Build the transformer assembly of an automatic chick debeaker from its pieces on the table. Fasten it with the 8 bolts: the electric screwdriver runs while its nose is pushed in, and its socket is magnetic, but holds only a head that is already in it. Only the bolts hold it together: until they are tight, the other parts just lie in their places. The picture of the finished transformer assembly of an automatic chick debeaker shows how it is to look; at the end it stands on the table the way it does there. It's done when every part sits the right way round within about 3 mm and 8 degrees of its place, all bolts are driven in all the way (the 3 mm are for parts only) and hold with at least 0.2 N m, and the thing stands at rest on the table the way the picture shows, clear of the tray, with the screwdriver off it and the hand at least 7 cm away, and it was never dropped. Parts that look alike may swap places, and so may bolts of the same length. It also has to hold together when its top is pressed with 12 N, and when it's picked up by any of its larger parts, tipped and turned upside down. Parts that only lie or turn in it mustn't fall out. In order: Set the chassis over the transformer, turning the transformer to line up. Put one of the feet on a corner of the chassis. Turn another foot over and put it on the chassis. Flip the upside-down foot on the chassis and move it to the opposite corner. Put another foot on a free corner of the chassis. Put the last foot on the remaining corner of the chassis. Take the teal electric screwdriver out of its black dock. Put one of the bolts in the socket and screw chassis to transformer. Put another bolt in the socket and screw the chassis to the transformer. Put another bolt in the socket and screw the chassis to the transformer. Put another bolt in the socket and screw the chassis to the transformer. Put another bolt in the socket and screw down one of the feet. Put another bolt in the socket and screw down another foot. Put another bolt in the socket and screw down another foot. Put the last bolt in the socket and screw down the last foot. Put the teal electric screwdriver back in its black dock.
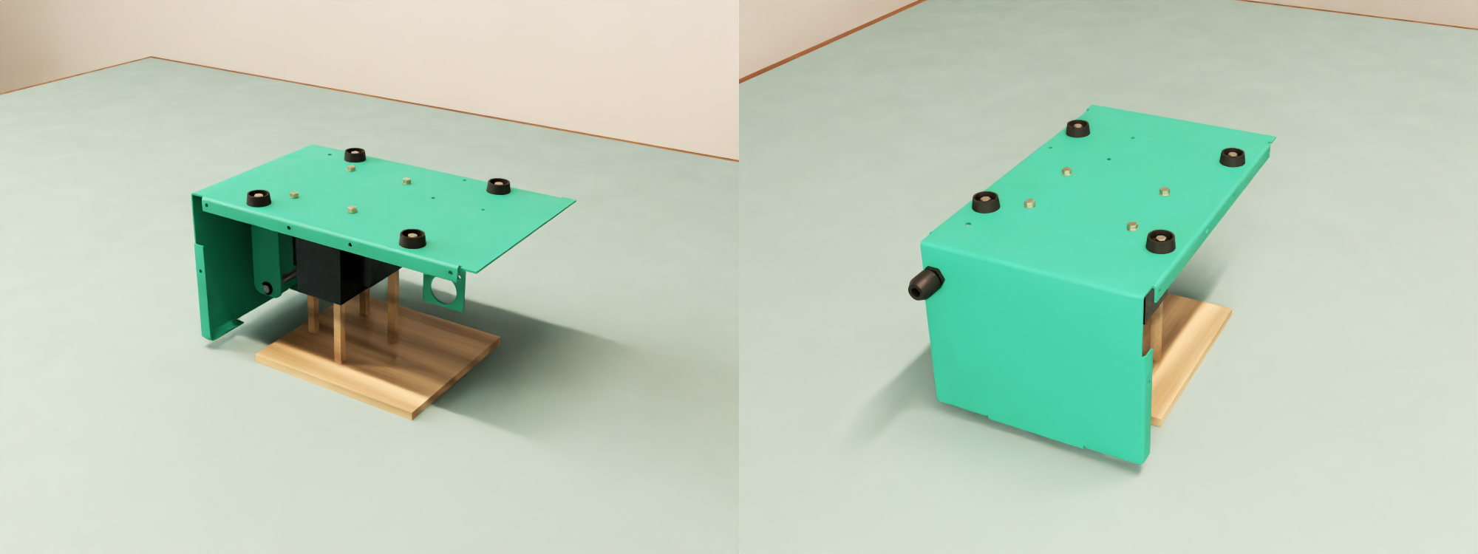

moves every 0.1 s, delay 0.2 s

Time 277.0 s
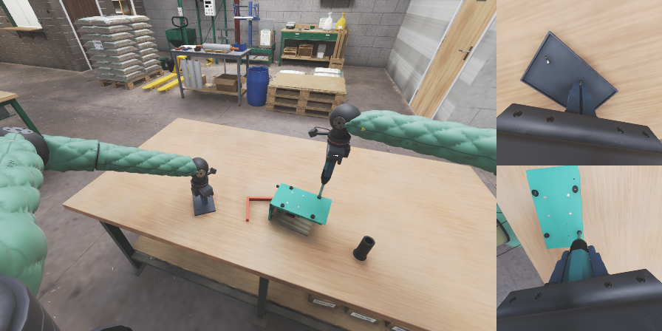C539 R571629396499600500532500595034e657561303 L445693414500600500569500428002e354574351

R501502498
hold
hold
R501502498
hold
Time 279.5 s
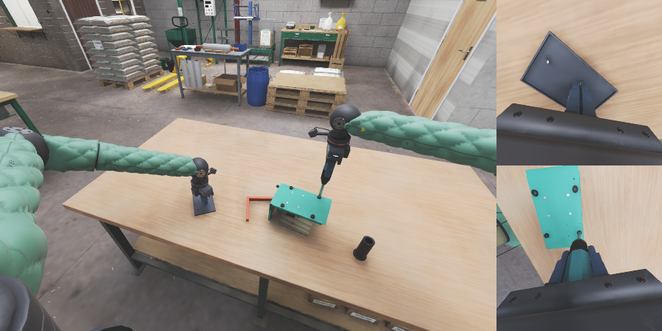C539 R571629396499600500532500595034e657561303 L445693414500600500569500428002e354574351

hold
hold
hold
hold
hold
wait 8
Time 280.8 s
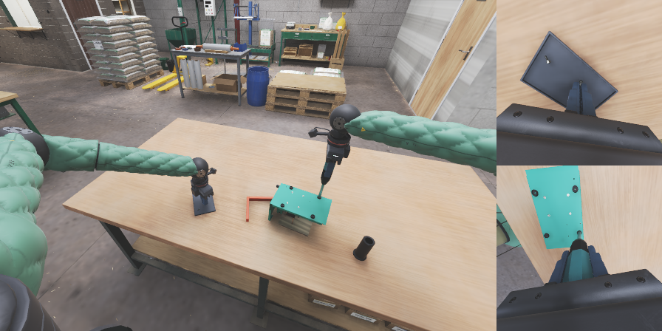C539 R571629396499600500532500595034e657561303 L445693414500600500569500428002e354574351

hold
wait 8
L500499499
R501500499 L500495499
R501498498 L502490499501500500500
R500493497 L511483497505499499500
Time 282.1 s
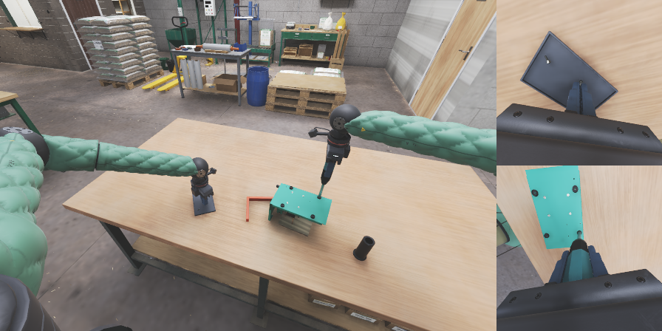C539 R571629396499600500532500595034e657561303 L445693414500600500569500428002e354574351

R499487497 L521478494509497497500
R497481497 L533477491515494494500
R492479498 L541479489519492492500e504503503
R483484499 L548482486522492490500
R476490500 L550483486523492489500
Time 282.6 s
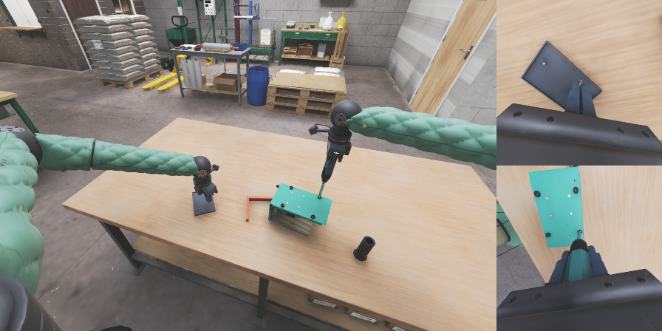C539 R570624395500600500532500595034e656558303 L455684411505598517574507433002e352573349

R472494501 L550484486522492488500
R470494501 L550482486522493488500
R469494500e479499520 L550481484522493487500
R468494498 L551480483522493486500e526533512
R468494498 L551481483522494486500
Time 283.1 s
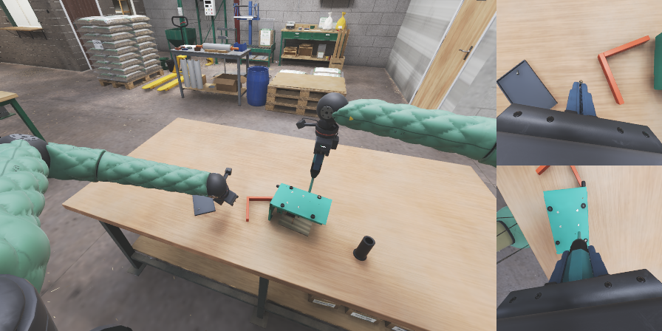C539 R555620396500600500532501595034e648557311 L482675404518581555585515450002e358584352

R469494500 L551480484522495486500
R468495499 L552481484522495485500
R468493498 L550480485521496485500
R468493498 L547481486520496486500e543536510
R471494498 L539484491517497488500
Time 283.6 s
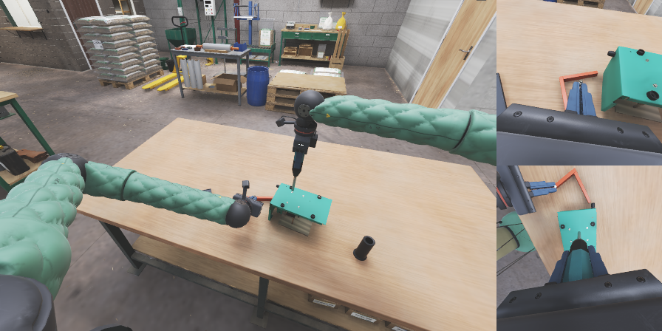C539 R538619396500600500532500595034e638555320 L509664396529547583593508464002e375603357

R477495499 L528489499511498492500
R483496499 L518493505506499496500
R491496499 L510496507
L504498505501500500500
L502498502
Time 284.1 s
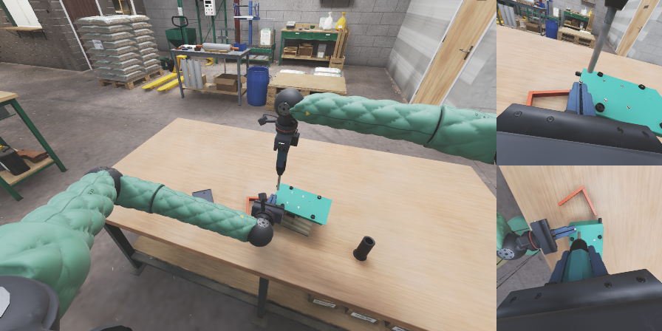C539 R525618396500600500532500595034e630555325 L524659395530524592595500469002e388612360

hold
hold
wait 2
L500499499
hold
hold
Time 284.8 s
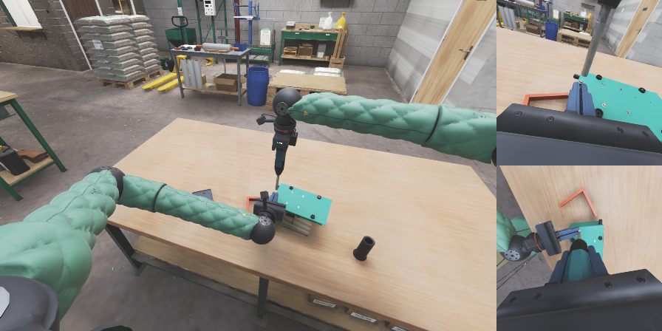C539 R525618396500600500532500595034e630555325 L525659397531523592595500469002e388612360

R500497498 L501496498
L501494498
L501492499
L501490499
L501490498
L501491498
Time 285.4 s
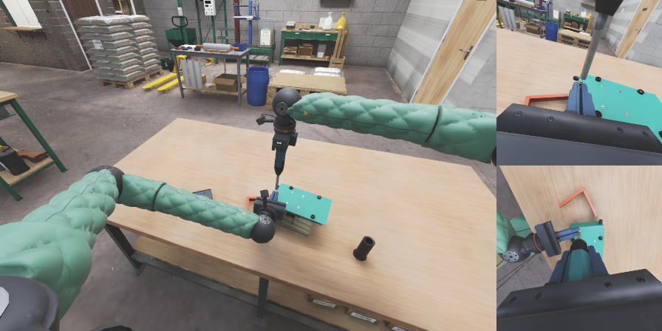C539 R525617396500600500532500595034e630555325 L525656397530523592595500469002e387611360

L501492499
L502491499
hold
L501495498502501499500
L501496499504501499500
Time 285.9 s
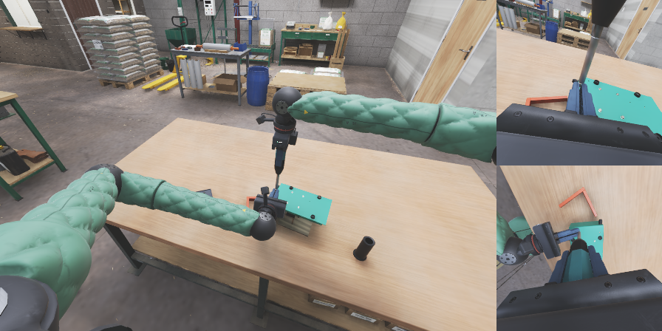C539 R525617396500600500532500595034e630555325 L525654397530524592595500469002e387610361

L500496499506500498500
L501496500511499496500e506506500
L501496500514500495500
L501496500513500496500
L500496499509500497500
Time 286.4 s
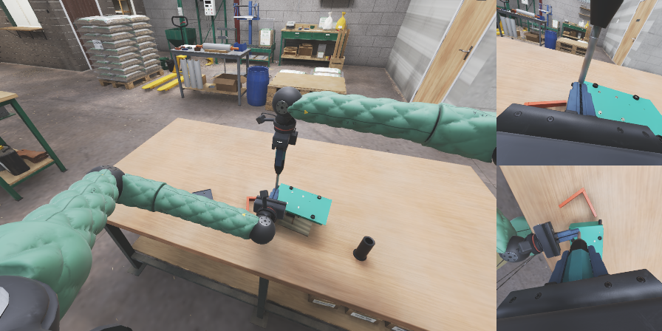C539 R525617396500600500532500595034e630555325 L525653397532510594595500468002e388612360

hold
R501501498
L501496499501500500500
L501497499
L501499499
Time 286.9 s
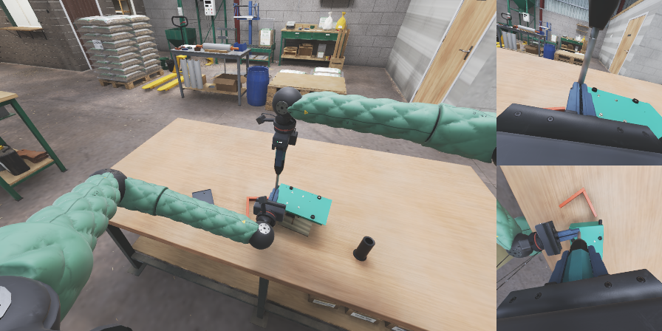C539 R525617396499600500532500595034e630555325 L525653397532503595595500468002e389614360

L500501499
L500501499
L500501498
hold
hold
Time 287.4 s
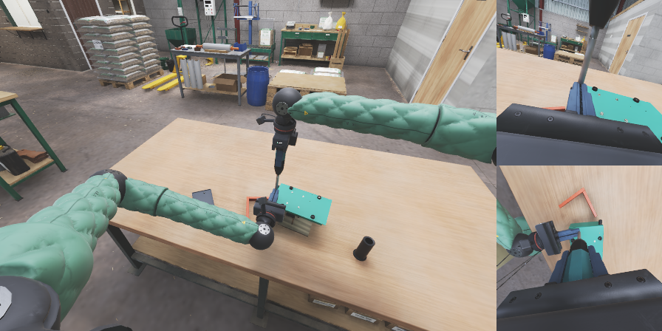C539 R525617396499600500532500595034e630555325 L525654397532502595595500468002e389615359

hold
hold
hold
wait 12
L501499499501500500514
L501499499501500500509
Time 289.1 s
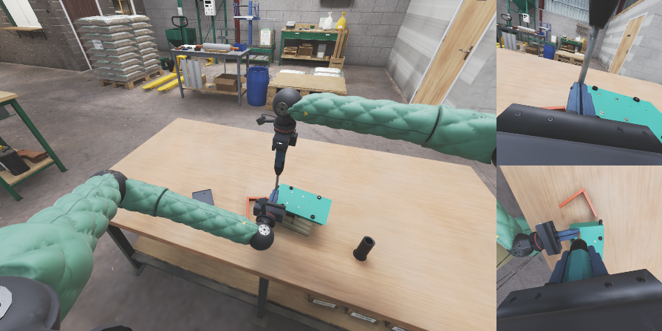C539 R525618396499600500532500595034e630555325 L525654397532502595595500468002e389615359

hold
hold
L500499498
L499499495
R500497499 L497499492500500500497
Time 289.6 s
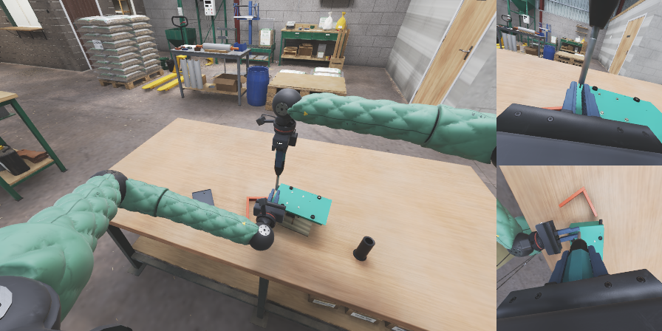C539 R525618396500600500532500595034e630555325 L525655397532501595595500468011e389615359

L491502488497500501508
R500496499 L483505486494500503497
L472510491489500506500
L463514498483500508497e467477494
R503498497 L456516503479500509500
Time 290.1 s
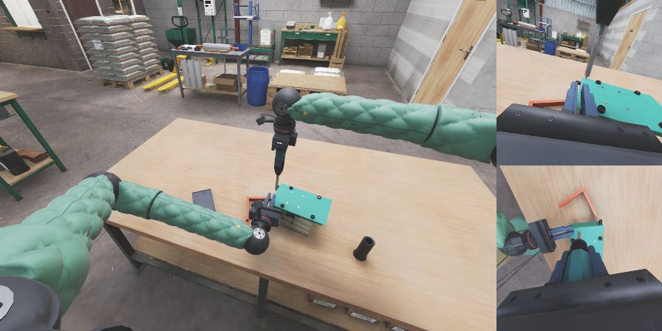C539 R525617396500600500532500595034e630555325 L518658392532512594595502468009e381613356

R508499494 L454517505477501510500
R516500489 L451517505476501511500
R524501485 L452517504476502511500e464461488
R529502481 L452516505476502511500
R530503480 L451515506476502511500
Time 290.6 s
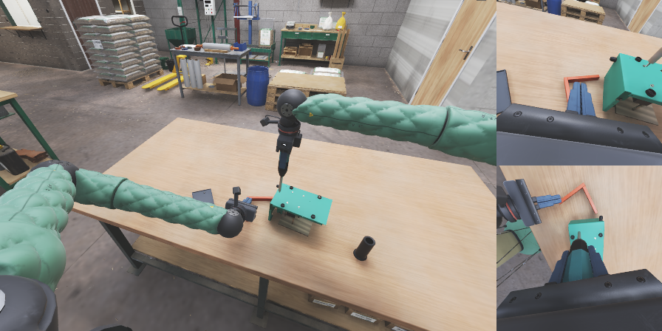C539 R531618393500600500532500595034e637556321 L493667395527553580594505465001e360595350

R530504480 L451515505475502511500
R530504480500500499500 L451515505475502511500
R529504480 L450516505475502510500
R527504481 L449516504475502510500
R524503483 L449515504475502510500
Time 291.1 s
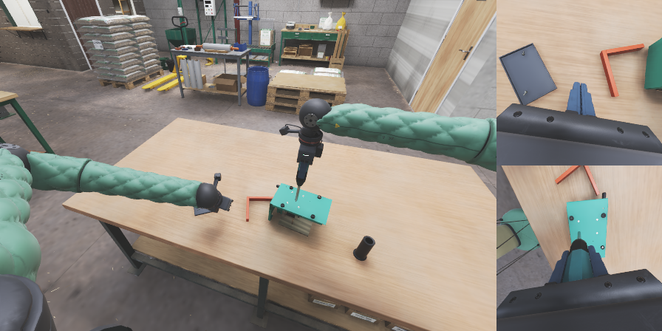C539 R546621383500600500532500595034e650557310 L467676398516586548591506459001e346578342

R521503485e513503486 L452514503475503510500e500485502
R519503488 L456513502477503509500
R516503489 L462512502481502508500
R513502491 L472513500486501506500
R508499494 L485510500492501504500
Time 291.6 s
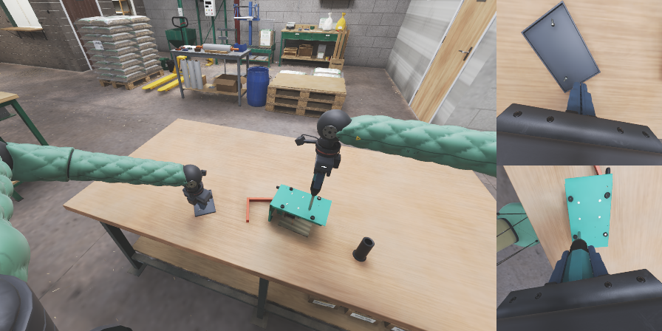C539 R557626377500600500532500595034e659560301 L442686400503600508588501453001e343573340

R504498496 L494506499
R502498497
L499498499
hold
hold
